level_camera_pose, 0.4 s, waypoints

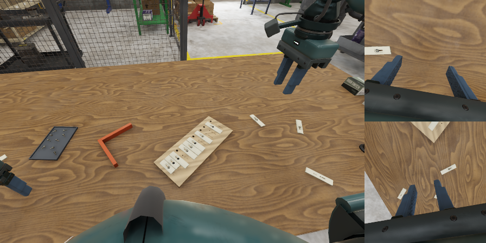R 268 236 362, 0 100 0, -14 0 99, 34. L -444 410 150, -2 100 -1, 100 2 9, 86. Base. Camera 480, 0 72 69, 100 0 0
R567559341500600500486500599034 L389603288498600499600502509086 B500500500

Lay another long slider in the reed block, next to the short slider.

L365604282497600499596503529086 B500499500
